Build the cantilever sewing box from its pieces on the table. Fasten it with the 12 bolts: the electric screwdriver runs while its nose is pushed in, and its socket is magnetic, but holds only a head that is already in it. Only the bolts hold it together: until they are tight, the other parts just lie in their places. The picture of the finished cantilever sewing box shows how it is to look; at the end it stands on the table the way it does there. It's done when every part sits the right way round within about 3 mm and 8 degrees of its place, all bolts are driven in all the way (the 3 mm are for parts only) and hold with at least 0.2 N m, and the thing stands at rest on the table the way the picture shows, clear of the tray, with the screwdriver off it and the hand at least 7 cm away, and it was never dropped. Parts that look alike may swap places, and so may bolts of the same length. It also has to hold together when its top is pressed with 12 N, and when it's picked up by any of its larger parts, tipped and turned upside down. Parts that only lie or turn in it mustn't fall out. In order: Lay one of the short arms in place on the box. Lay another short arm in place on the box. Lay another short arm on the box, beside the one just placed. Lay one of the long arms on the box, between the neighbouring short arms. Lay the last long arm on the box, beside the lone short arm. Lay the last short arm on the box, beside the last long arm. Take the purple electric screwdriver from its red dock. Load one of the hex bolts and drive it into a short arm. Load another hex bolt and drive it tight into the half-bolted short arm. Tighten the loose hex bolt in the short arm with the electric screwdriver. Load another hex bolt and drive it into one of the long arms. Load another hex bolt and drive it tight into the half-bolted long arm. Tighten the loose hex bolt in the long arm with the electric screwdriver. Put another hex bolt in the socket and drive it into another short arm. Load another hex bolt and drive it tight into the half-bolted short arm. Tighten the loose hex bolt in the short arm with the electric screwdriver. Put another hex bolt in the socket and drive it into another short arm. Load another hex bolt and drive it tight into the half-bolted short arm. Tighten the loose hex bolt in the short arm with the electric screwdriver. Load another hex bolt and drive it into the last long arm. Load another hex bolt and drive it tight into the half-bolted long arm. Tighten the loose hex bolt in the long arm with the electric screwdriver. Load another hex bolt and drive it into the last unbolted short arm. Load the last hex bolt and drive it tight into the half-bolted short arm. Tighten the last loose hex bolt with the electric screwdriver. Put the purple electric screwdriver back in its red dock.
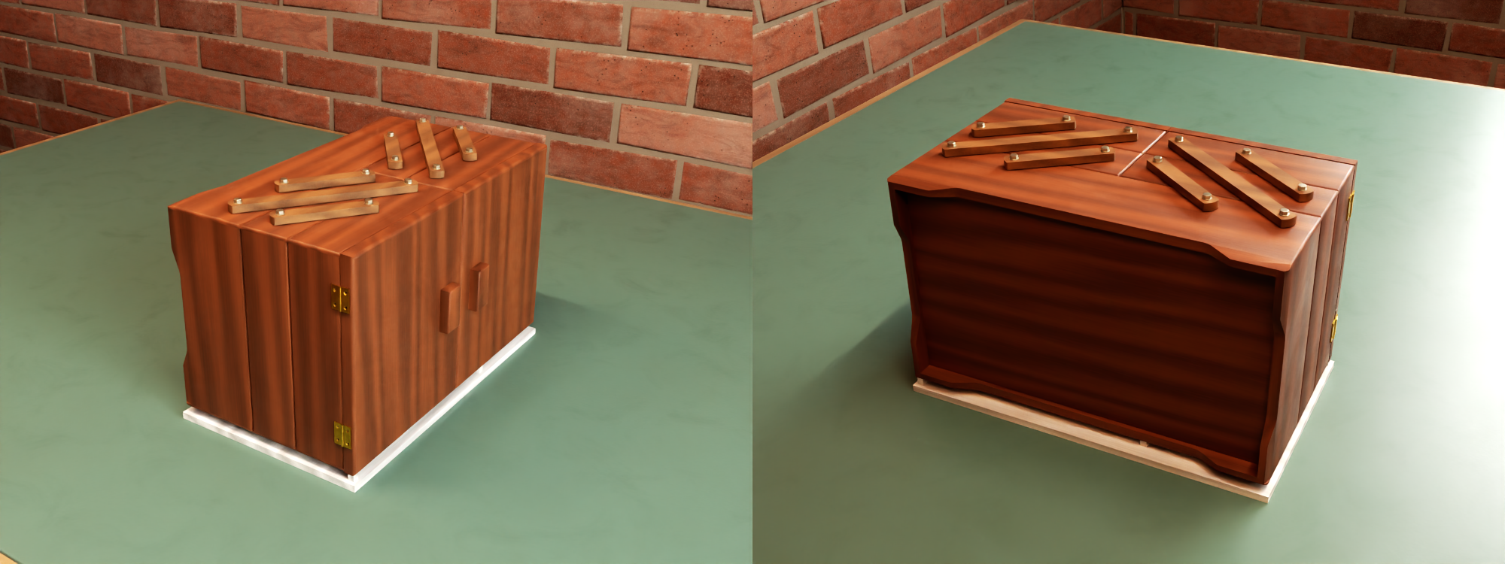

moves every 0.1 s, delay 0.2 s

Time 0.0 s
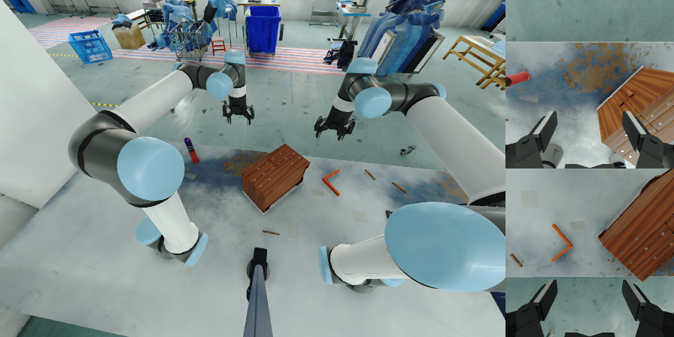C553 R583628390500600500401500515085 L484632422500600500599500485086

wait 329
R501499500500500500460 L499500500500500500460
R506497501500500500460 L497500500500500500460
R513496503500499500460 L493502501500498500460
R524504504500497500482 L489514502500495500486
R532514505500495500500 L485528503500492500500
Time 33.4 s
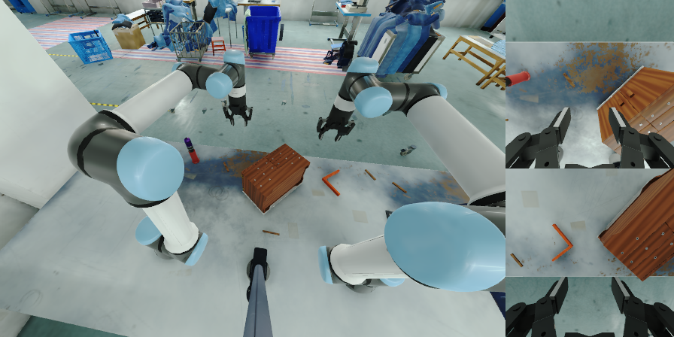C553 R584627390500600500401500515047 L483632422500600500599500485043

R538523506500494500500 L483538502500490500500
R540527507500494500500 L482542501500490500500
R541528508500494499500 L481544501501490500500
R542528509500494499500 L481545501501490500500
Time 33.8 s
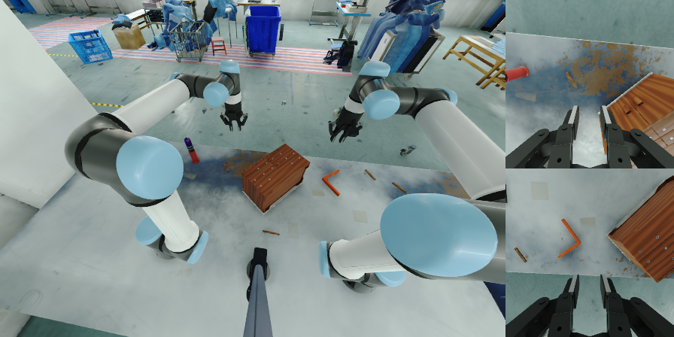C553 R597632392499600500400499508030 L477643423500600499600500496030

R541529508500494499500 L481545501501490500500
R539531507500494499500 L482545500500490500500
R539531506501494499500 L482544501500490501500
R540532506501494500500 L482543502500490501500
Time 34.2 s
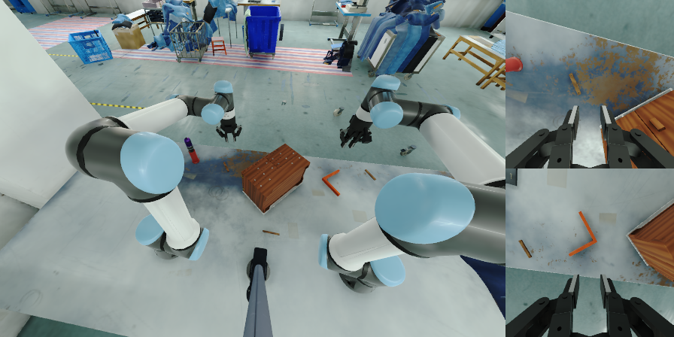C553 R615645396499600499400499499030 L469663423501600500599499511030

R539530505501494499500 L482542502501490500500
R540531505500494499500 L483543502501490500500
R539531507500494499500 L486538502501490500500
R538531509500495499500 L490530502501490500500
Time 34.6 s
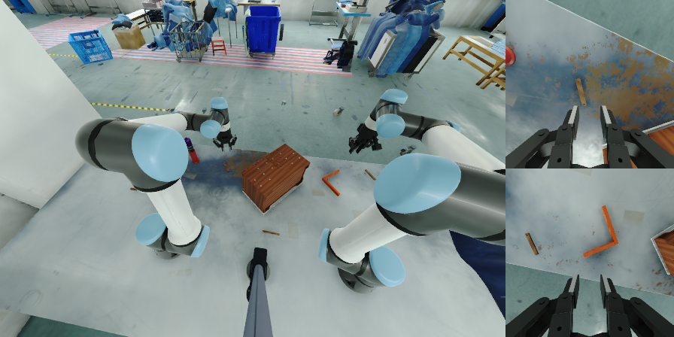C553 R632658398499600500401499490030 L461682424500600499597500526030

R538531508500494499500 L493522501501492500500
R539533507501494499500 L495517500500495501500
R538532507501494499500 L497508500
R539532508500494500500 L499503499500499500500
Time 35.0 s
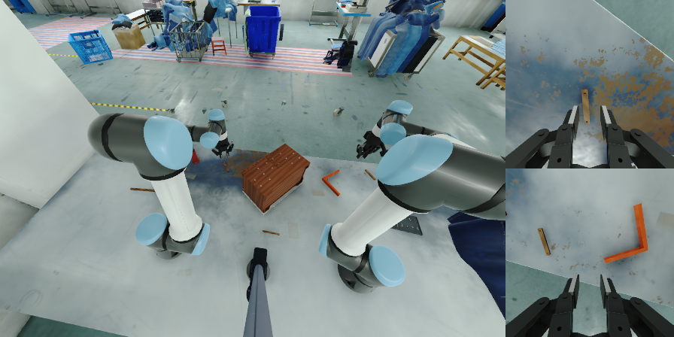C553 R649672402499600499402499481030 L456696424500600500592500540030

R537530509500494500500 L500500500
R535530508501494499500
R529525507501494499500
R524520505501495499500
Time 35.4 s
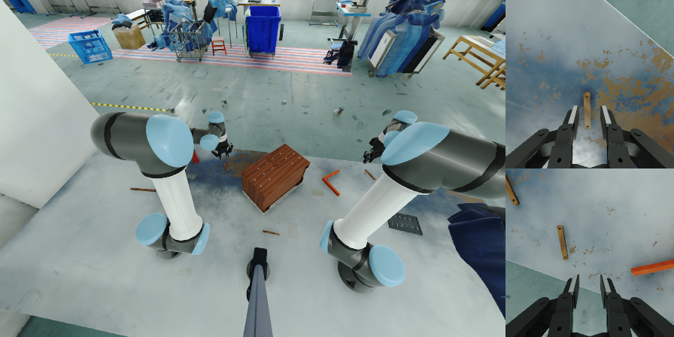C553 R666685405498600499404498472030 L456698424500600500591500542030

R518517504501496499500
R511515502500497499500
R505509501
hold
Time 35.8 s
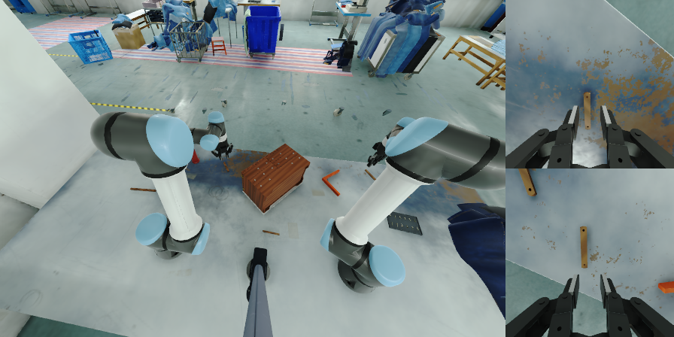C553 R677695407499600500407499464030 L456698424500600500591500542030

hold
hold
hold
hold
hold
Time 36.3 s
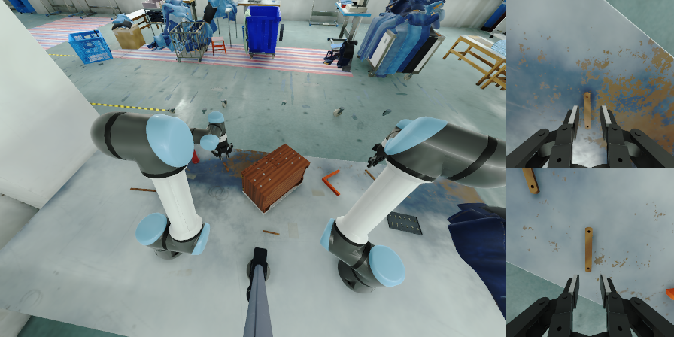C553 R678697407500600500407500463030 L456698424500600500591500542030

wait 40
L501501498500500500494
L502505493
L503510488500499500500
L503515485
L503518485500499500500
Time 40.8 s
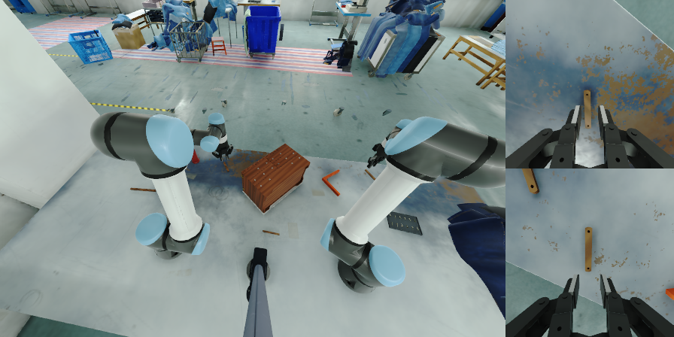C553 R678697407500600500407500463030 L456699422500600500591500542024

L503518489500499500500
L503516494500499500500
L502512497
L501508499
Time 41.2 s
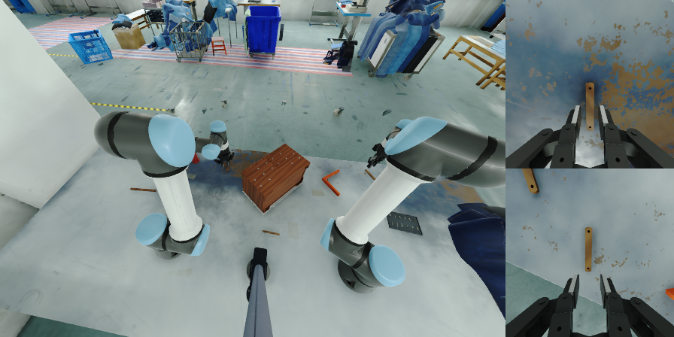C553 R678697407500600500407500463030 L458707417500600500590500543024

L500504500
hold
L500500500500500500476
hold
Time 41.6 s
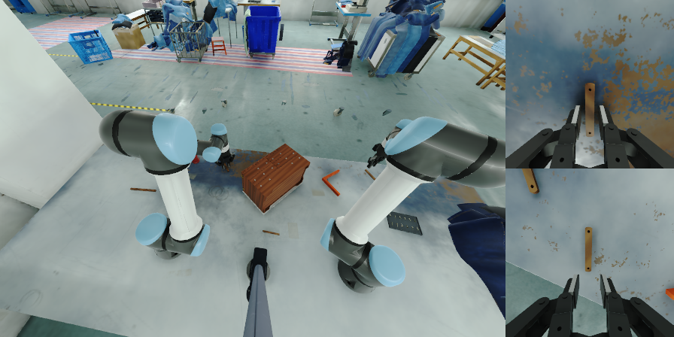C553 R678697407500600500407500463030 L458710416500600500590500543024

hold
hold
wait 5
L500493500
L500484500500501500500
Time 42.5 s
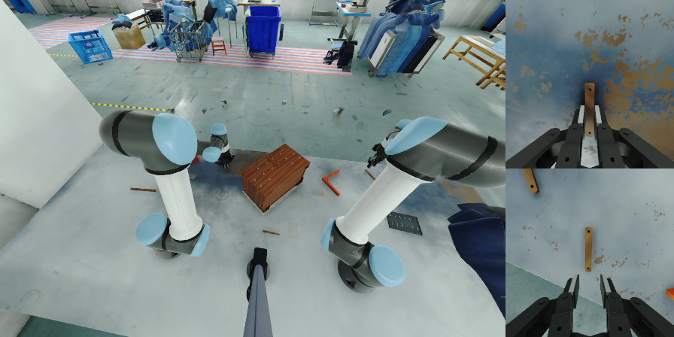C553 R678697407500600500407500463030 L458710416500600500590500543011

L502475497500504500500
L505468493500507500500
L510461489500509500500
L513457486499509500500
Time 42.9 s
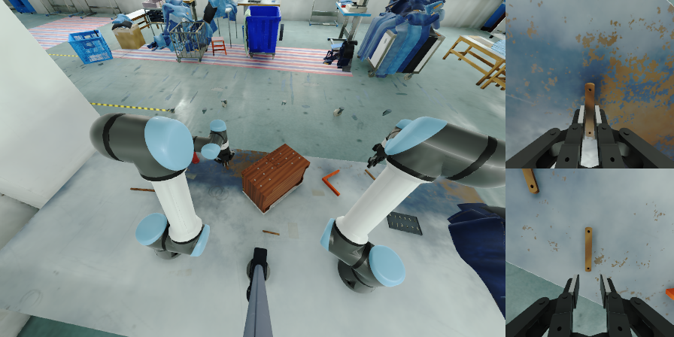C553 R678697407500600500407500463030 L458702415500600500592500540011

L516455483499509500500
L517455481499509500500
L518455480499509500500
L518457481499509500500
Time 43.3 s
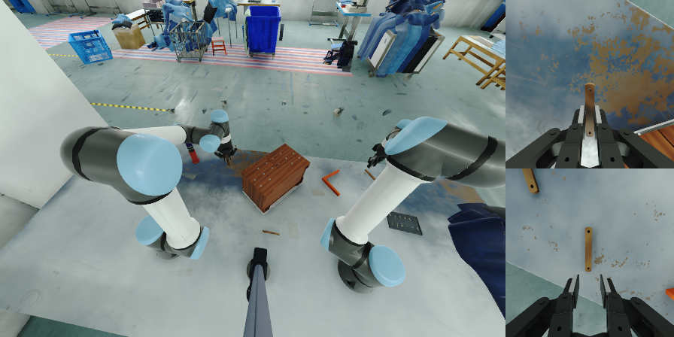C553 R678697408500600500407500463030 L464683409500600500596500527011

L519460480499509500500
L520464478499509500500
L523466476499509500500
L526467475499509500500
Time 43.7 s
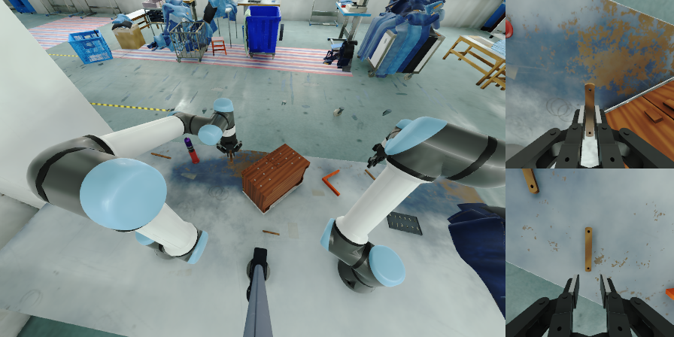C553 R678697407500600500407500463030 L471667401500600500599500515011

L527475473499509500500
L529480468499509500500
L528491467499509500500
L529499467500509499500
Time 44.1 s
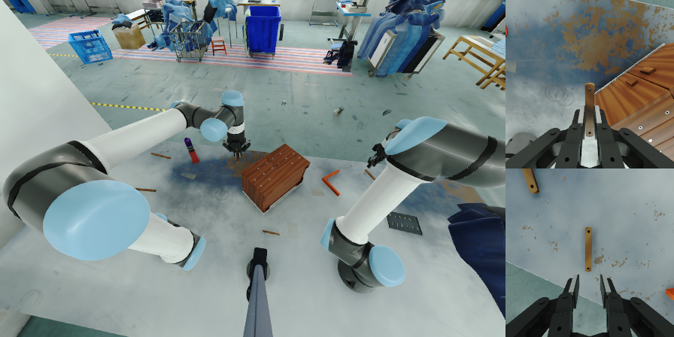C553 R678697408500600500407500463030 L484652389500600500600500500011

L527505471500509499500
L524507474500509499500
L519508479499509500500
L516508482499509500500
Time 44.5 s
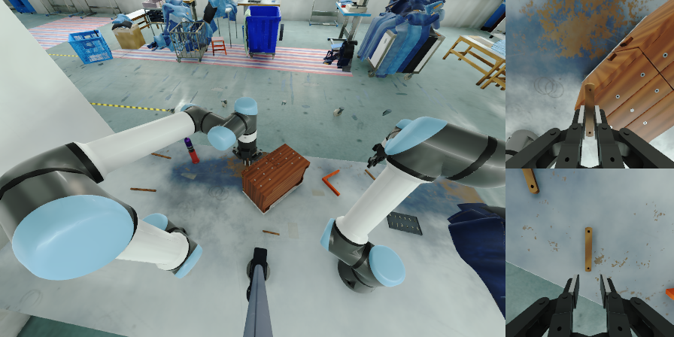C553 R678697408500600500407500463030 L495652375500600501599501486011

L509508489
L504508494500502499500
hold
hold
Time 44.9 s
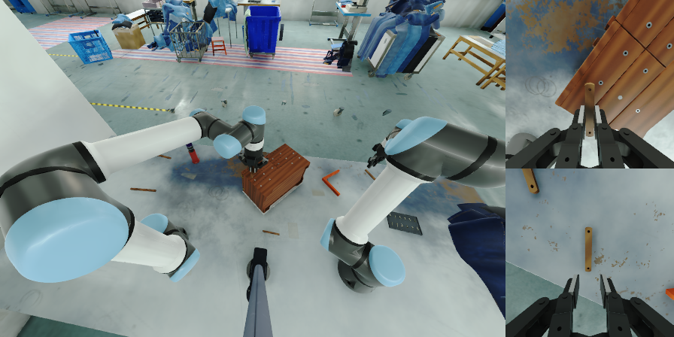C553 R678697407500600500407500463030 L501655368500600500597500477011

hold
L500501500
hold
hold
hold
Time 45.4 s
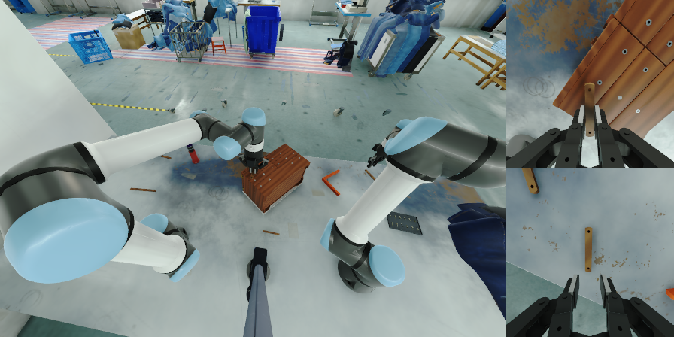C553 R678697407500600500407500463030 L501656368500600500597500476011

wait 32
L502501500
L507503500
L510506499
L509509499499500500500
L506509500
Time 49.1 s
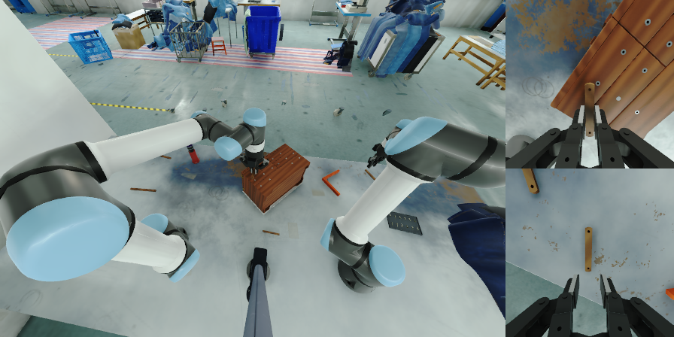C553 R678697408500600500407500463030 L502656368500600500597500476011

L502508500
L500505499
hold
hold
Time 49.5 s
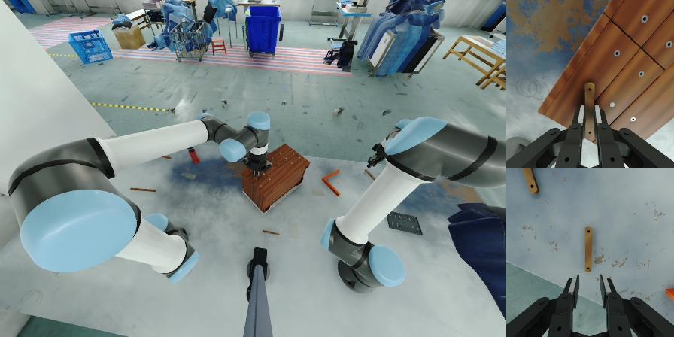C553 R678697407500600500407500463030 L505660368500600499597500476011

hold
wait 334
R500501499500500500494 L500502500500500500515
R502503495 L500502500500500500508
R505506489
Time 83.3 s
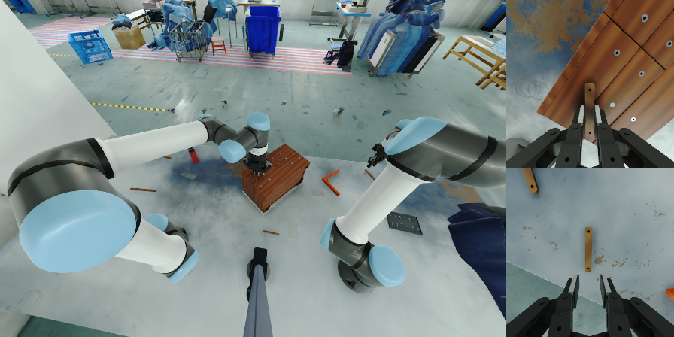C553 R678697407500600500407500463030 L505660368500600499597500476011

R508510484
R510514480500501500500 L499502500
R509517482
R507517486
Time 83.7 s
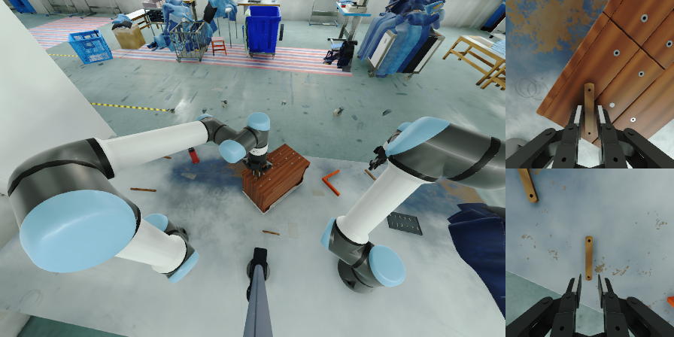C553 R680700403500600500407500463024 L505661368500600499597500476019

R504515492 L499499500
R501513497500501500500 L499495500499500500511
R499508499 L499488501
R500503500500500500476 L499483501500499499500
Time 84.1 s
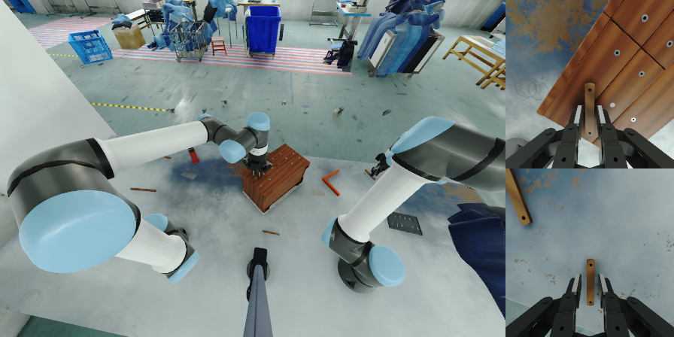C553 R683706397499600500407499464024 L505661368500600499597500476019

L500484502502496495500
L501488504502492491500
L501490504502490488500
L501490505503490487500
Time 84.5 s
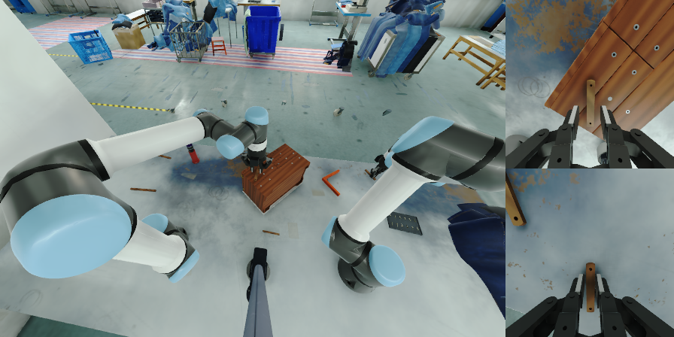C553 R683709397499600500406499465011 L505655368503600500598497479030

L501490506503490487500
R499499500 L500490507502490487500
R498492499500500501500 L499489508502490486500
R496483499500499502500 L500489509503491486500
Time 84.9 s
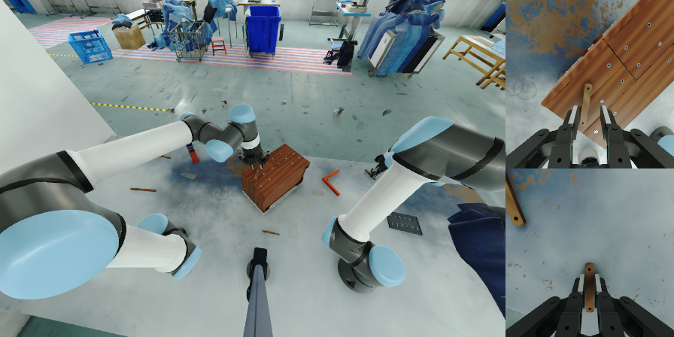C553 R683709397499600500406499465011 L505651370519598505598482491030

R487475500499496506500 L500488510503491486500
R475472500498494510500 L499489510502492486500
R463470500498494512500 L499488511502492485500
R455472498497494514500 L499488512502492485500
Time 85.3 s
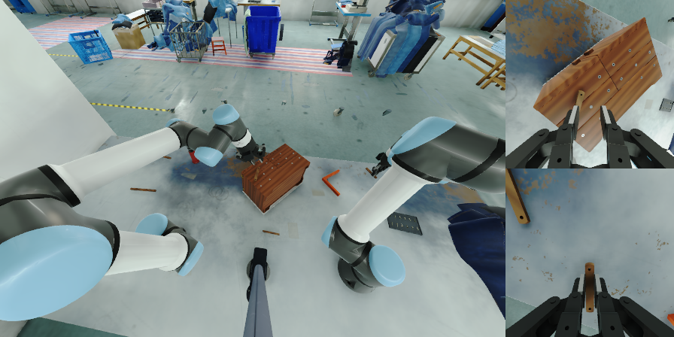C553 R681703397495600500407495462011 L505645374539591513591460506030

R454473498497494514500 L499489511502493485500
R452471498497494514500 L500489510502493485500
R452472498496494514500 L500490509502493485500
R453474499496494515500 L499490509503494484500
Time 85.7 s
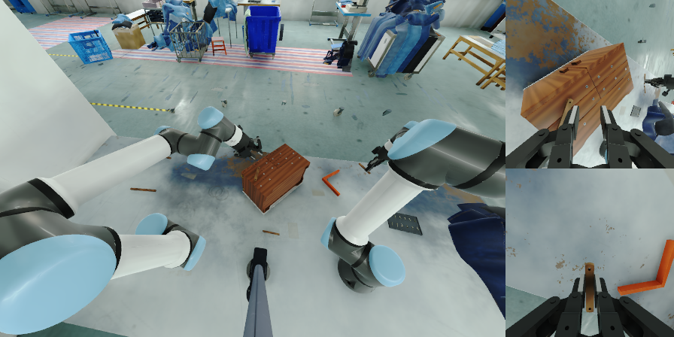C553 R663690396478597495414478455011 L505640379556580521579441514030

R450475498496495515500 L499491509503495483500
R449477497496496515500 L499492509503496484500
R449478496496496515500 L500492509503496484500
R450479496496496515500 L501492508503497483500
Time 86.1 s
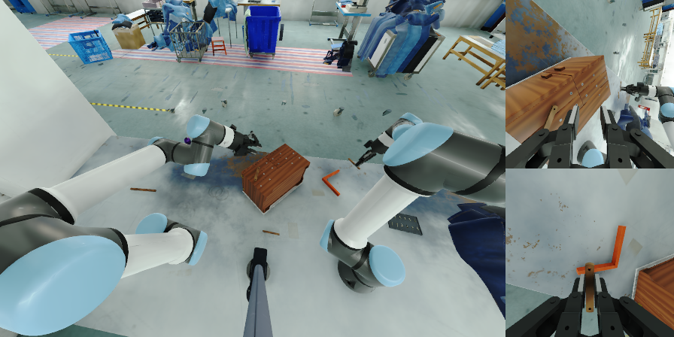C553 R642679395460591488424460449011 L504635383571564530562424519030

R450479497496496515500 L501492507503498483500
R449478498496496515500 L502492507504499483500
R449476498495497515500 L502493507504501483500
R452476498494498515500 L503494507504502483500
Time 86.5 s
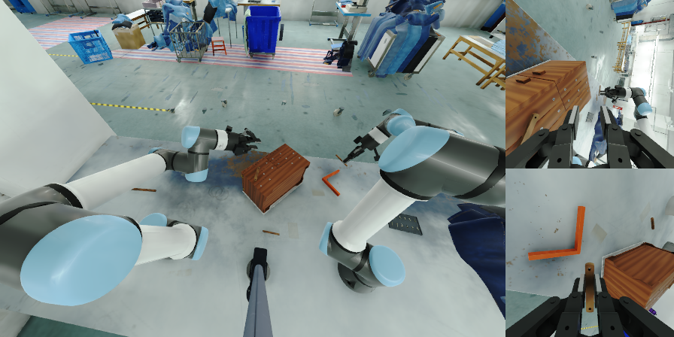C553 R620669394444581481436443448011 L504632386582545536541411518030

R453477498494498515500 L503494507505503483500
R453479498494498515500 L504494505506505484500
R453480497493499514500 L504495504507507485500
R451479497493500514500 L504497504508508486500
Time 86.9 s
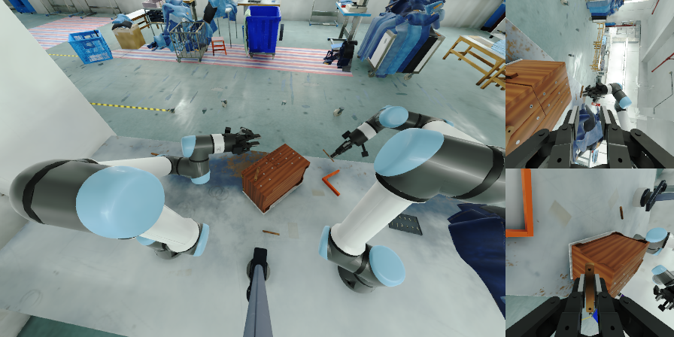C553 R599659393430566473451428450011 L505628389590522537519402512030

R451479497493501514500 L506499504506507490500
R453479498492501514500 L508500503503504495500
R452478498491501514500 L506500503
R451478498491502513500
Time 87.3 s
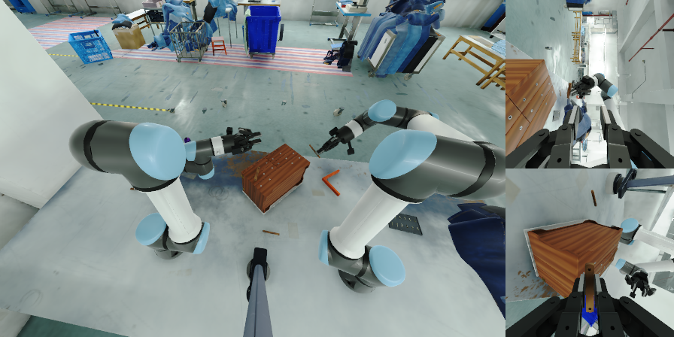C553 R578650391419549467466416457011 L507626390595502530502400501030

R450477498491503512500
R452477499490503512500
R453477499489503511500
R456478499489504510500
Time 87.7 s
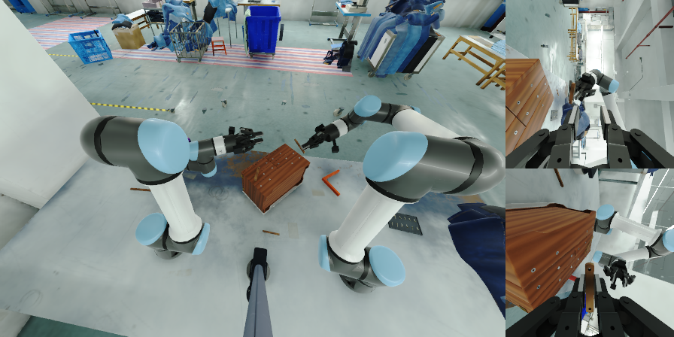C553 R560642391412532464479408467011 L509626391596501529501400500030

R461480498489505509500
R467484497488506508500
R473488498488506507500
R479492499489505506500
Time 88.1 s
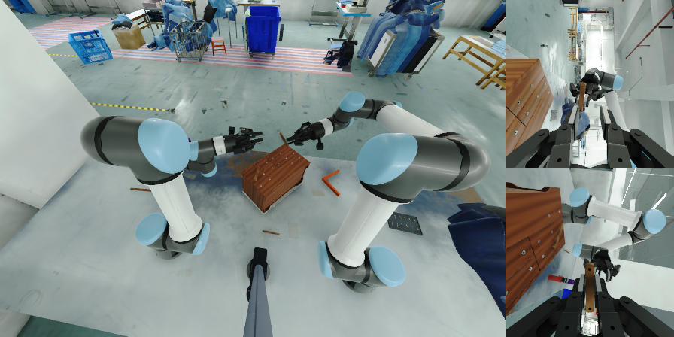C553 R538631390407512466493402484011 L509626391596500529500400500030

R485495499492504504500
R490498499
R495500500
R498500500
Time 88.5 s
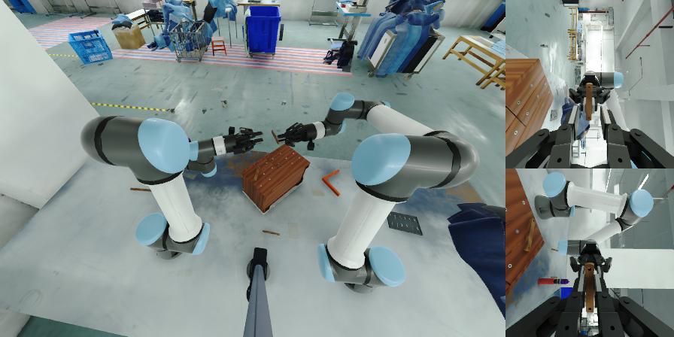C553 R529627389404500472500400500011 L508626391596500529500400500030

hold
hold
hold
hold
hold
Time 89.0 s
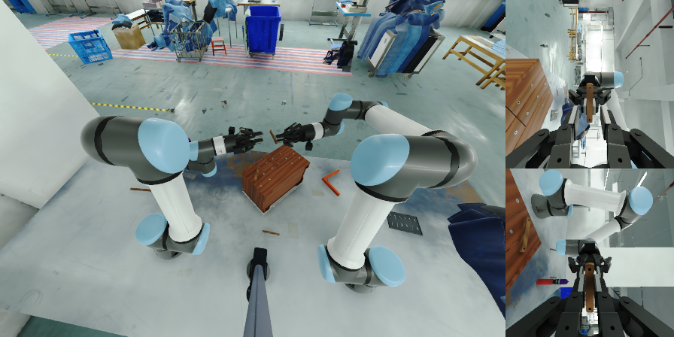C553 R527626389404500472500400500011 L508626391596500529500400500030

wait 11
L501500500500500500494
L506500502
L511500504
L514500506
L515500506
L513500506
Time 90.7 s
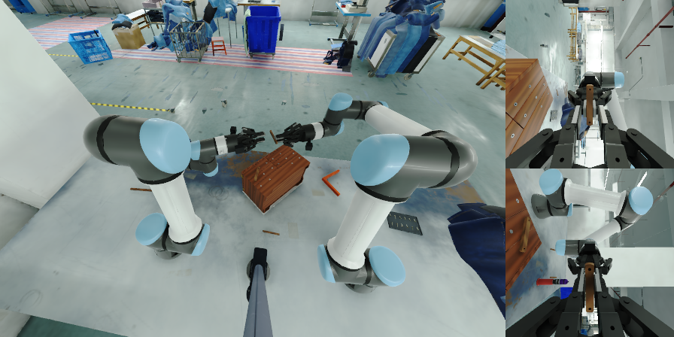C553 R527626389404500472500400500011 L510626392596500529500400500024

L512500505501501500500
L509500504
L508500502
hold
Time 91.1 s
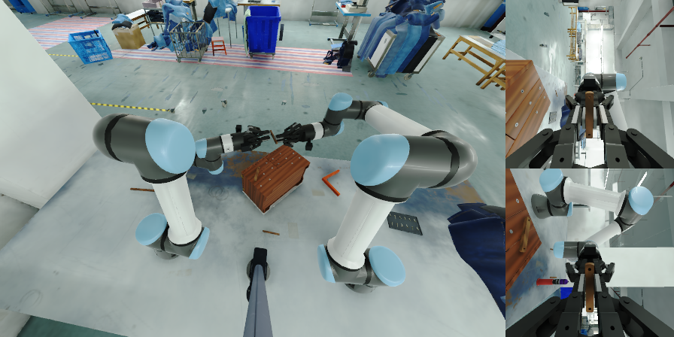C553 R527626389404500472500400500011 L517626395596500528500400500024

hold
hold
L500500500500500499476
hold
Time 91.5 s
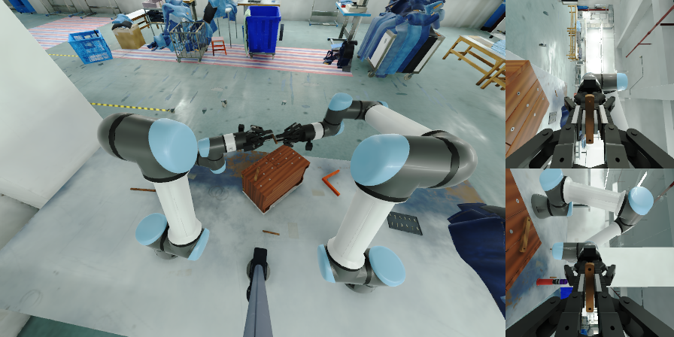C553 R527626389404500472500400500011 L519626395596500528500400499024

L500500500500500500500
hold
hold
hold
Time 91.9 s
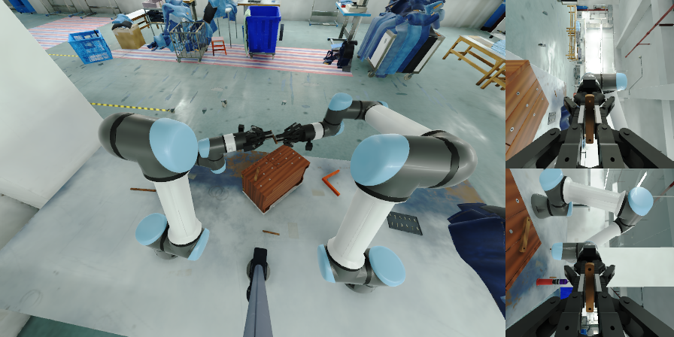C553 R527626389404500472500400500011 L519626395596500528500400499011

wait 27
R500500500500500500519
hold
hold
hold
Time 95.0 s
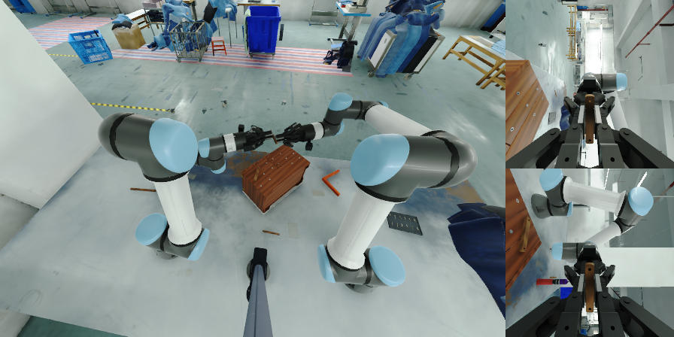C553 R527626389404500472500400500022 L519626395596500528500400499011

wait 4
R502500501
R509500503
R518501506
R526500508
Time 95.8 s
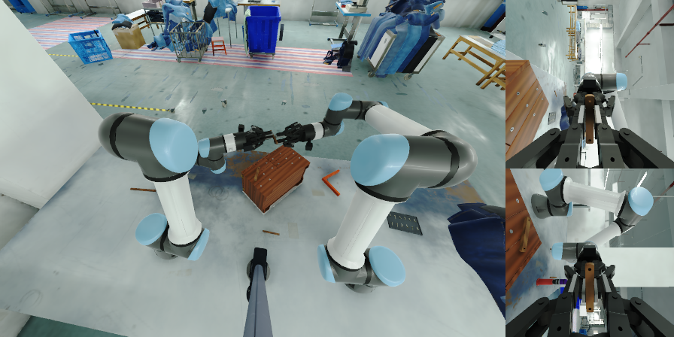C553 R528626389404500472500400500031 L519626395596500528500400499011

R529499508
R529500508
R525502507500499500500 L500501500
R519504499500498499500 L501506499499499500500
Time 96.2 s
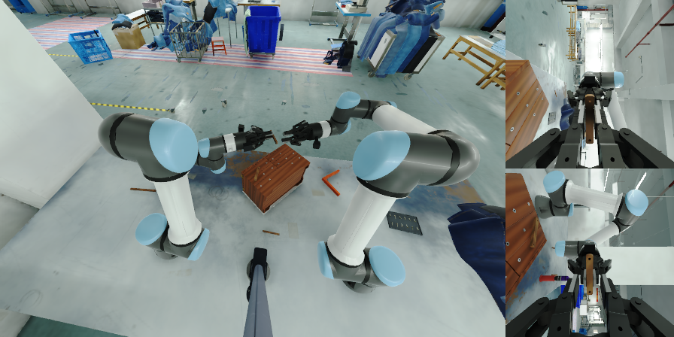C553 R538626392404500473500400500031 L519626395596500528500400499011

R513505489500496499500 L502510499497499500500
R507508479502491497500 L503510499491498501500
R505511473503486495500 L505508500486497502500
R503513468503484494500 L506506501484496503500
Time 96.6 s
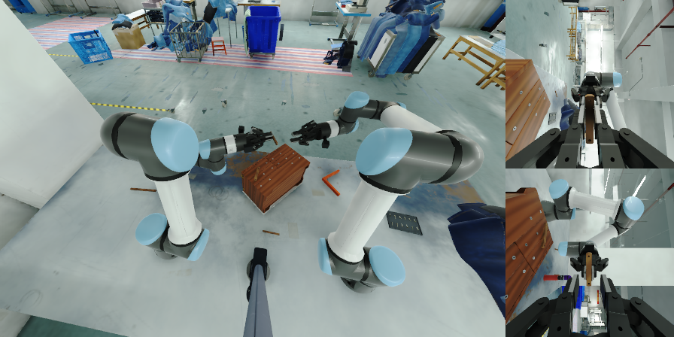C553 R546627392404501471499400500031 L519628395596500528500400500011

R503515464504483494500 L506506501483495503500
R502515463504484493500 L506507501483495503500
R502515463505484492500 L507508500483495504500
R501514464505485492500 L508508500484495505500
